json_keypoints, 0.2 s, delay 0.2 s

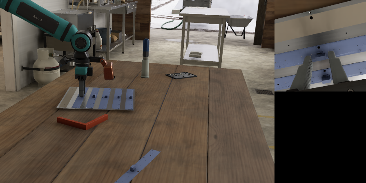R 626 -4 29, -1 1 -100, 3 100 1, 30. Base. Camera 793 -1556 502, 5 96 -29, 100 -4 3
{"arm": {"points": [627.2, -5.0, 149.4, 625.7, -28.9, 29.2, 627.2, 21.0, 29.6]}, "base": [0.0, 0.0, 0.000]}

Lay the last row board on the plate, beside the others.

{"arm": {"points": [625.9, -4.7, 219.7, 624.6, -28.5, 99.5, 626.1, 21.3, 100.0]}}
